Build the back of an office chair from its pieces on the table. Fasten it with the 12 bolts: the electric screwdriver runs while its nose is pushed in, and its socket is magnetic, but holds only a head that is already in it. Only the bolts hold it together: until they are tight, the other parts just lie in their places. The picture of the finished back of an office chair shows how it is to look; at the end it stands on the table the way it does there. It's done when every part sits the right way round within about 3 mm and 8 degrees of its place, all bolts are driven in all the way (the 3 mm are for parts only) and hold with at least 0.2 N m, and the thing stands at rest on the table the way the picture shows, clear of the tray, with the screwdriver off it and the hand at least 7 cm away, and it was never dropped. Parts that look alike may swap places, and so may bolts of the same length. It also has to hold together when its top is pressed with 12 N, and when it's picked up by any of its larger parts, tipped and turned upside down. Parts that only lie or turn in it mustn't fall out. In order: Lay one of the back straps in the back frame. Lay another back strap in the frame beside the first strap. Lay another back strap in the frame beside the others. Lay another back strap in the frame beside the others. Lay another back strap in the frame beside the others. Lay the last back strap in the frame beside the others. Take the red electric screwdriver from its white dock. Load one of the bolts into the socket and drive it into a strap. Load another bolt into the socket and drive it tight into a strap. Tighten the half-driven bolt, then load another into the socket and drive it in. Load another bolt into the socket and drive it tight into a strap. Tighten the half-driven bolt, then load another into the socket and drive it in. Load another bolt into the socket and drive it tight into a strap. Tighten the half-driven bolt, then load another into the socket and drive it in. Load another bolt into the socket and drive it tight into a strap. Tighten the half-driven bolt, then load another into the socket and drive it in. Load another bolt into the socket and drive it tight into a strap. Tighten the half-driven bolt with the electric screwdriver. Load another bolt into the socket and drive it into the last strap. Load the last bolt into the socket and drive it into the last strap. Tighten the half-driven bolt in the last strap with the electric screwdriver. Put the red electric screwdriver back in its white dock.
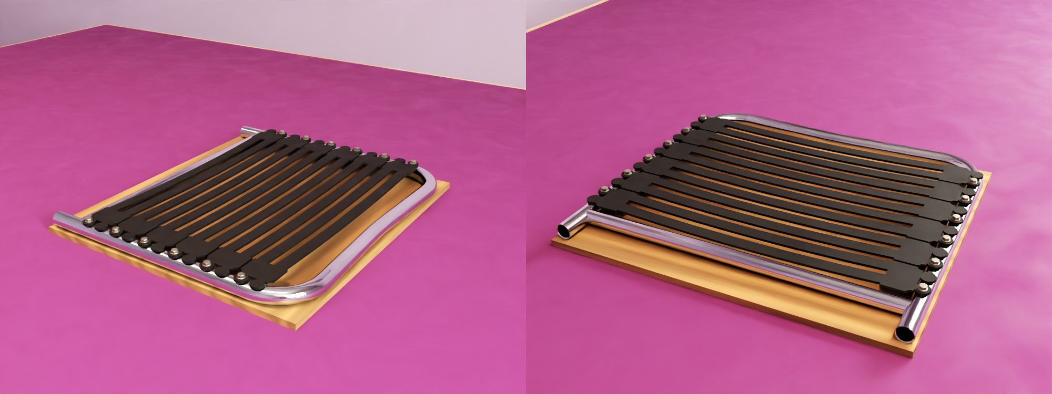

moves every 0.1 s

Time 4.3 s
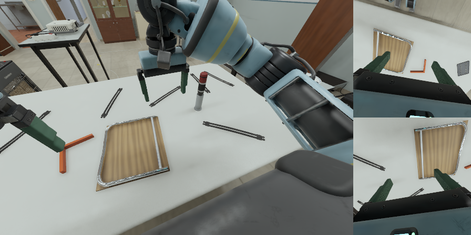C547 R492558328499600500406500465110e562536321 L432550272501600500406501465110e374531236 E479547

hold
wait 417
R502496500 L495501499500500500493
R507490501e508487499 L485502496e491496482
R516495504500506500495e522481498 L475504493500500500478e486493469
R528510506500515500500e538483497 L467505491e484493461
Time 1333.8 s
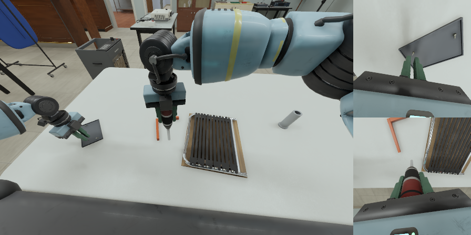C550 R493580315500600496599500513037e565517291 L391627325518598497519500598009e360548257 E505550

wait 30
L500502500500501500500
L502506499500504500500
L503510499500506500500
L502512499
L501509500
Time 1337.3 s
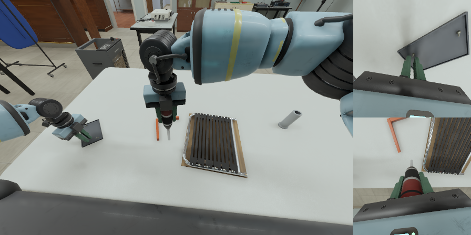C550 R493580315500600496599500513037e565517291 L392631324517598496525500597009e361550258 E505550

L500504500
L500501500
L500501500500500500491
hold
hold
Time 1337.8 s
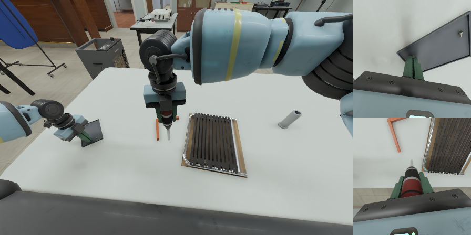C550 R493580315500600496599500513037e565517291 L392632325517598496525500597002e361550258 E505550

hold
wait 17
L500499500
L502490500500496502500
L506482500501491505500
L516484500501482509500
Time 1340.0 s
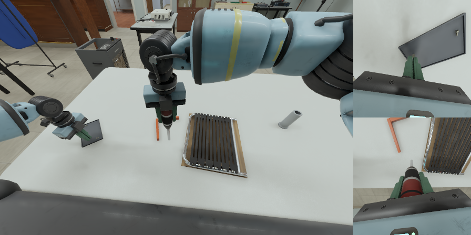C550 R493580315500600496599500513037e565517291 L393627325513599498515500599002e360549257 E505550

L526490499500474512500e505495511
L530495498499469515500
L528498498497466517500
L527502496495463517500
L528501495492460517500e528503542
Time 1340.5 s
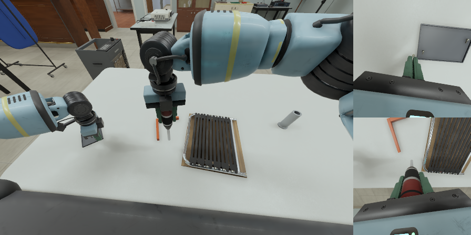C550 R493581315501600496599500513037e565517291 L409626323486599492455501589002e367549269 E505550

L528500494489458517500
L529499493486457516500
L531499492484457513500
L532500492482458510500e534511527
L533499493481458507500
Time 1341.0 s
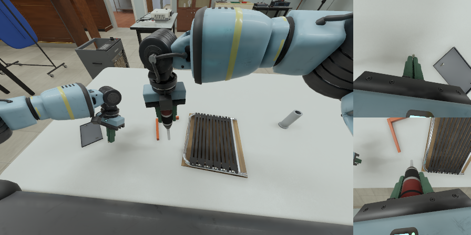C550 R493580315500600496599500513037e565517291 L425625319485585450405501530002e386553289 E505550

L535498493480458504500
L537498493480457501500
L539497495481458497500e508516501
L542497497481458494500
L545498499482457491500
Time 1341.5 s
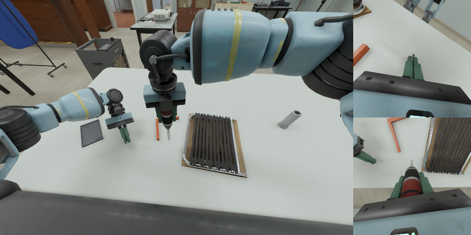C550 R493581315500600496599500513037e565517291 L446624317537560429412500453002e393563292 E505550

L548499500484459489500
L552498501487465488500e487517485
L554498501492474490500
L554500500496485495500
L553501499
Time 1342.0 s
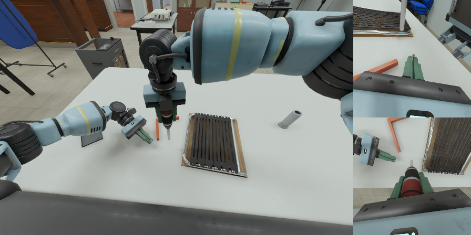C550 R493580315500600496599500513037e565517291 L474623317575540447443498418002e391572287 E505550

L550502498e523505513
L544501498
L531498498
L519496499
L508497500
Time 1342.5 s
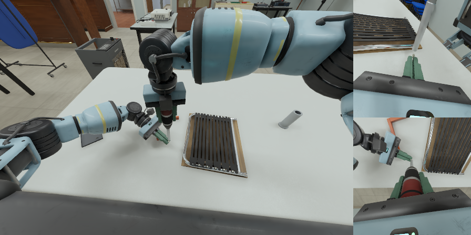C550 R493580315500600496599500513037e565516291 L492623316575540447443499418002e401574292 E505550

hold
hold
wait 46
R500502500
R500507500
R500509500
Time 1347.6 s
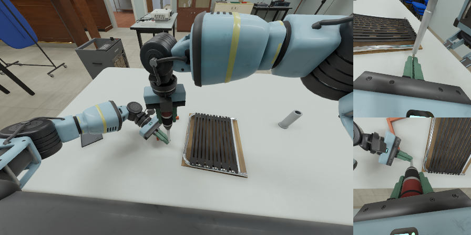C550 R493582315500600496599500513037e565517291 L492623316575540448443499418002e401573292 E505550

R499506500 L500499500
R499503500500505500500
R499501500500512500500
R500500500500517500500
R500500500500519500500
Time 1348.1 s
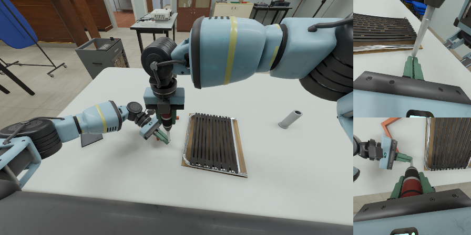C550 R492584315500600496600500494037e564518291 L492623316575540448443499418002e401573292 E505550

R500500500501519500500
R499500499501519500500e499493498
R499500500500519500500
R499500500500518500500
R499501500500518500500
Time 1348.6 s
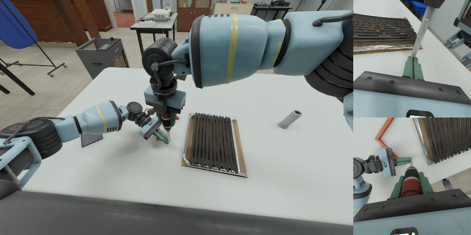C550 R492584315498600496591500460037e564515290 L492623316575540448443499418002e401573292 E505550

R499500500500519500500
R499500500500519500500 L500498500500500499500
R500500500500518500500
R500500500500518501500
R500500500500519501500
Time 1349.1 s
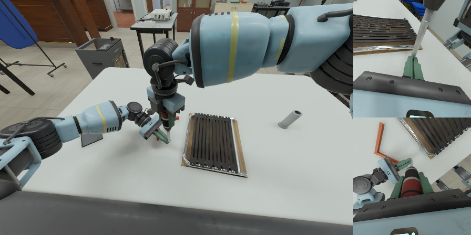C550 R492584315497600497572500431037e564514290 L492622316575540448443500418002e401574292 E505550

R499499500500519500500
R499499500500519500500
R499499500500514500500
hold
hold
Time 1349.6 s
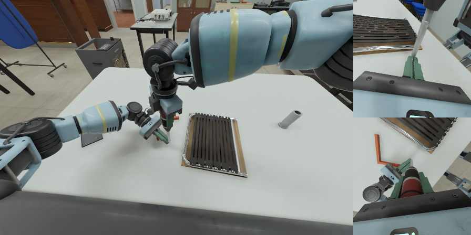C550 R491584315497600498554500416037e564512289 L492622316575540448443500418002e401574292 E505550

hold
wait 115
L500501499500500500514
L500501499500500500507
hold
L500500500
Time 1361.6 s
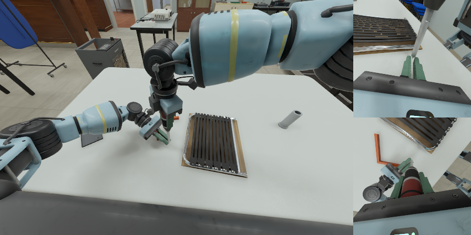C550 R491584315496600497554500416037e564512289 L492623315575540448443500418008e401574292 E505550

R500497500
R500492500
R502488502 L497500500500500500492
R508489508 L487499501
R516493515500498500500 L474499502501500501500
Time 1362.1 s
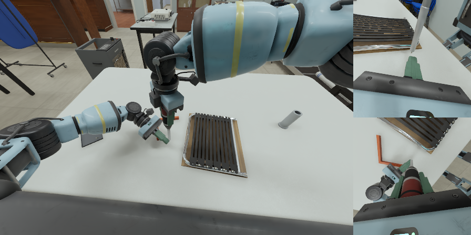C550 R493581317496600498554500416037e565511289 L490623316575540448443500418000e400574292 E505550

R527499525500495500500 L461500503503501504500
R534503532500492500500e519508501 L452500504505503507507e477483493
R537504535500489500500 L447500505508506511500
R537504536500486500500 L444501505512508516508
R537504537501485500500 L443503505515509519500
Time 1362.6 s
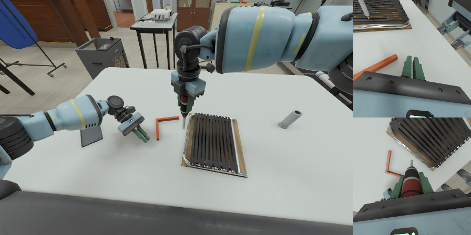C550 R510582333497600497568500426037e574516290 L464623318563558449437500422006e387564287 E505550

R537504537501485500500 L442504506517510519503e479472491
R537504536501484500500 L442503507519510520500
R537504536500484500500 L441502508520510520504
R536504535500486500500 L442502508520511519500
R534504534501488500500 L442501509521511518500
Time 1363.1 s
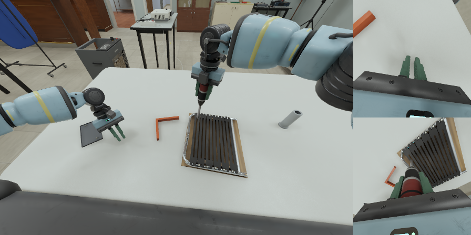C550 R531585353497600496585500448037e576524292 L432624322528590467424501435012e375552279 E505550

R530505530501490499500 L443500509521510516500e478485475
R524506523501493499500 L444500508519508514504
R513508513 L448500508516507512500
R504509505 L454502506513506509500
R499505501500499500500 L469505505508504505500
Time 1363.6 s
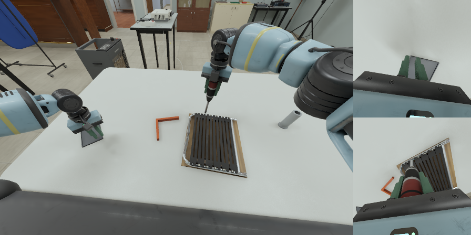C550 R542590363498600497590500457037e572531293 L404625327503600497415501448016e364548266 E505550

L483508502504502503500
L494506501
hold
hold
L500500500
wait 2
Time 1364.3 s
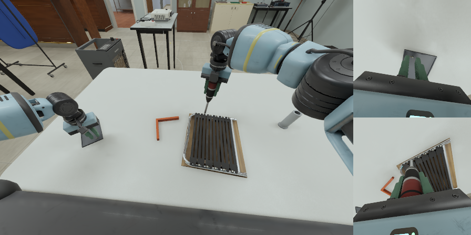C550 R541590363498600497591500458037e572531294 L399627327500600500414500449016e363548264 E505550

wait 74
R500499499
hold
hold
R500500500
R500501500
R500501499
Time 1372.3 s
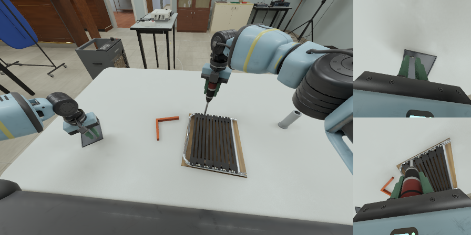C550 R541591363498600497591500458037e572531294 L399627328500600500414500449016e363548264 E505550

R500502499
hold
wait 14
R500499500
R500497499
hold
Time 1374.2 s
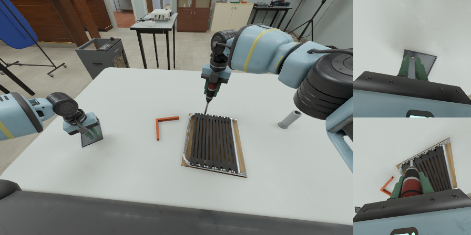C550 R541590362498600496591500458037e573531293 L399627327500600500414500449016e363548264 E505550

R500498500
hold
R499501500
R499501500
R500501500
hold
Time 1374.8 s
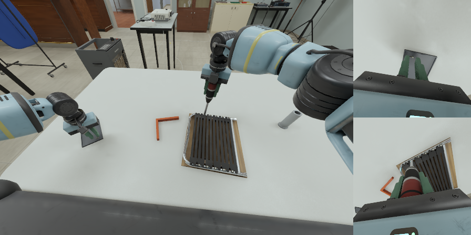C550 R541591363498600497591500458037e573532294 L399627327500600500414500449016e363548264 E505550

R500500499
hold
hold
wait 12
R501499500
hold
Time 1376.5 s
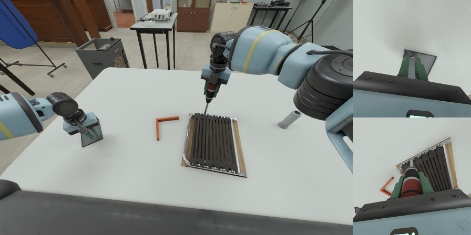C550 R541592362498600497591500458037e573532294 L399627327500600500414500449016e363548264 E505550

R501501500
R500502500
R500502500
R500503500
R500504500
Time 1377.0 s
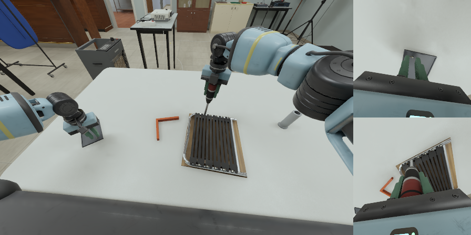C550 R542592363498600497591500458037e573532294 L399627328500600500414500449016e363548264 E505550

R500504500
R500504500
hold
hold
hold
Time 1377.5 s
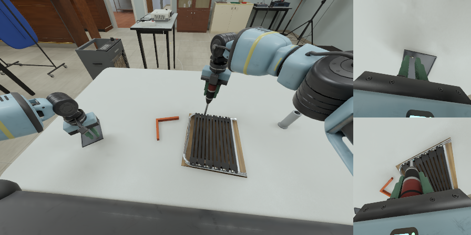C550 R542592363498600497591500458037e573532294 L399627328500600500414500449016e363548264 E505550

hold
hold
hold
hold
hold
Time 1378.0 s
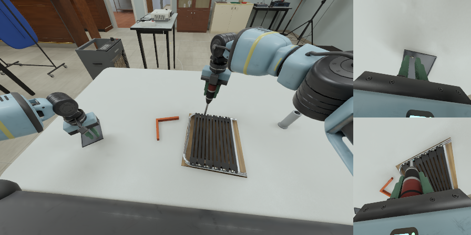C550 R542593363498600497591500458037e573532294 L399627328500600500414500450016e363548264 E505550

R500502500
R500501500
R500500500
hold
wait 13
R500502500
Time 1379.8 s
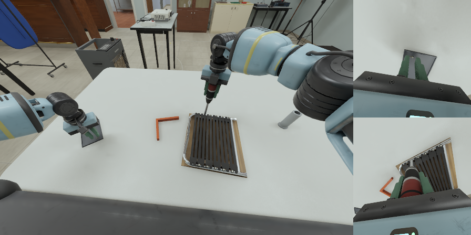C550 R542592363498600497591500458037e573532294 L399627328500600500414500449016e363548264 E505550

R500503500
R500504500
R500504500
R500504500
hold
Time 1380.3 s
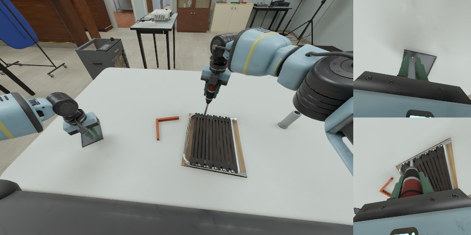C550 R542593363498600497591500458037e573532294 L399627328500600500414500449016e363548264 E505550

hold
hold
hold
hold
hold
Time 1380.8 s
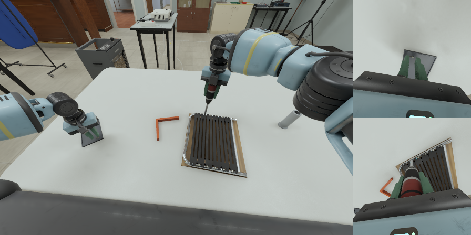C550 R542593363498600497591500458037e573532294 L399627328500600500414500449016e363548264 E505550

R500503500
hold
hold
hold
R500503500
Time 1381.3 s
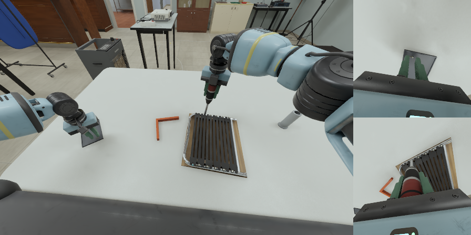C550 R542593363498600497591500458037e573532294 L399627328500600500414500449016e363548264 E505550

hold
hold
R500503500
hold
hold
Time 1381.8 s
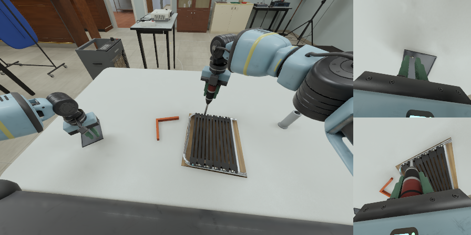C550 R542593363498600497591500458037e573533294 L399627328500600500414500449016e363548264 E505550

hold
R500503500
hold
hold
hold
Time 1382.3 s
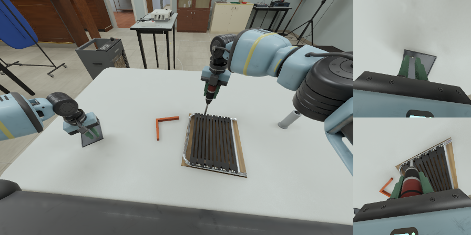C550 R542593363498600497591500458037e573533294 L399627328500600500414500449016e363548264 E505550

hold
R500503500
hold
hold
hold
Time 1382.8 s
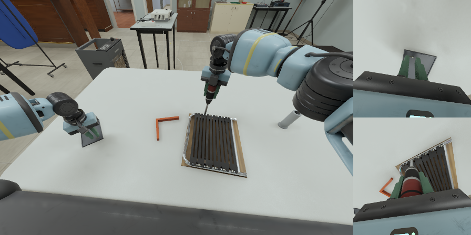C550 R542593363498600497591500458037e573533294 L399627328500600500414500449016e363548264 E505550

hold
hold
hold
hold
R500501500
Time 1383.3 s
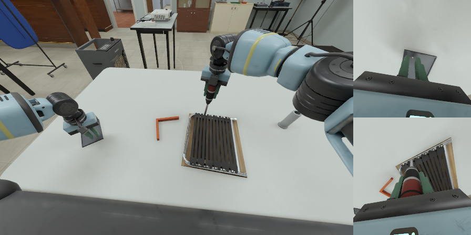C550 R542593363498600497591500458037e573533294 L399627328500600500414500449016e363548264 E505550

R500499500
hold
hold
hold
hold
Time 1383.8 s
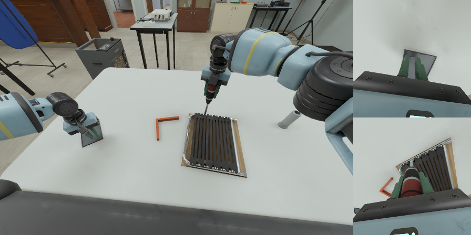C550 R542593363498600497591500458037e573532294 L399627328500600500414500449016e363548264 E505550

hold
hold
hold
hold
hold
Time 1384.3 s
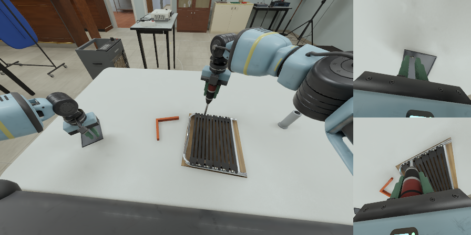C550 R542593363498600497591500458037e573532294 L399627328500600500414500449016e363548264 E505550

hold
hold
hold
hold
R500500500500499500500
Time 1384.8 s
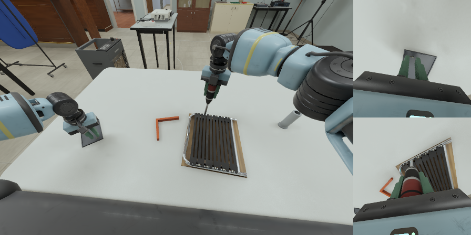C550 R542593363498600497591500458037e573532294 L399627328500600500414500449016e363548264 E505550

R500499500500497500500
R500498500500497500500
R500497500
R500495500
R500493500
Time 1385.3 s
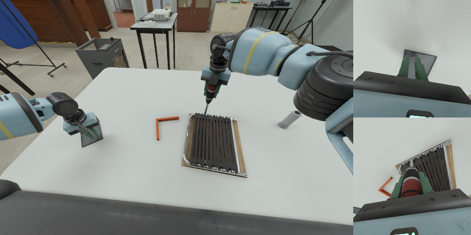C550 R542592362498600497592500461037e573532293 L399627327500600500414500449016e363548264 E505550

hold
R500497500
hold
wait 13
R500498499
R499493495 L500505500
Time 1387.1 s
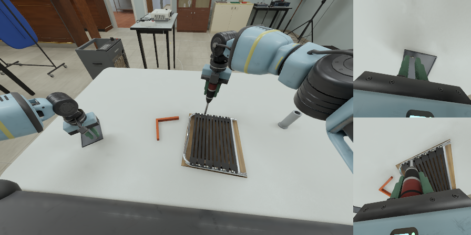C550 R542591362499600497592500461037e573532293 L399627327500600500414500449016e363548264 E505550

R497486489 L499511500
R494486477 L499512500
R492493465 L500509500
R491497457e531483488 L500505500
R489498453 L500503500500500500484e501498502
